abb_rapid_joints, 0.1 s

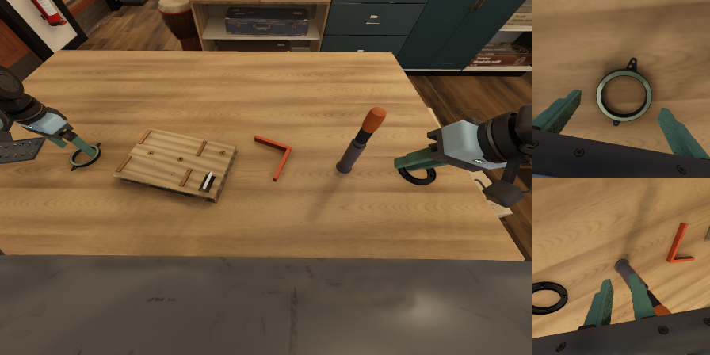R joints 125 82 -91 134 -90 66 -124, 424 -290 170, 31 32 -90, 1 94 34, 23. L joints 108 58 -85 51 89 -82 -25, 562 590 46, 0 -1 -100, 29 96 -1, 104. Torso joints 365. Base. Camera 197 1 490, 51 1 -86, 1 -100 0
T_ROB_R: MoveAbsJ [125.4,82.4,-91.1,134.1,-89.6,66.4,-124.1], vmax, fine, tool0;
T_ROB_R: g_MoveTo 23.5;
T_ROB_L: MoveAbsJ [108.4,58.5,-85.3,51.0,88.9,-82.4,-25.2], vmax, fine, tool0;
T_ROB_L: g_MoveTo 104.2;
Set_torso [364.6];
Set_base [0.0,0.0,0.0];

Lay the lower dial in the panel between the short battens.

T_ROB_L: MoveAbsJ [106.8,58.0,-85.1,50.3,88.8,-80.9,-25.5], vmax, fine, tool0;
Set_base [0.0,0.1,0.0];
